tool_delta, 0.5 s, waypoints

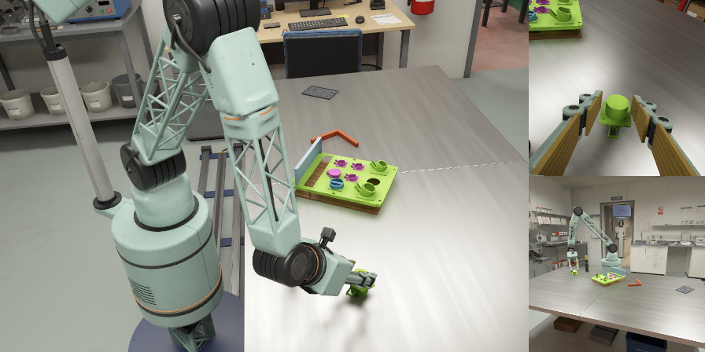R 159 876 814, 54 68 50, 68 0 -73, 54. Base. Camera 1708, -5 57 82, 100 9 0

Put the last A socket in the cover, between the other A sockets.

R496501509500500500500
